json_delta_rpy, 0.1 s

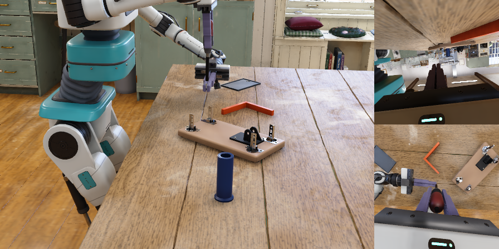R 395 60 251, 6 -1 -100, -9 -100 0, 33. L 391 73 91, -9 -99 -14, 100 -9 0, 2. Base. Camera 485 -1640 619, -9 93 -36, 100 10 1

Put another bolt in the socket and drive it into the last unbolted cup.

{"right": {"grip": 0.00}, "left": {"position": {"x": 0.1, "y": -0.1, "z": 0.3}, "grip": 0.00}}
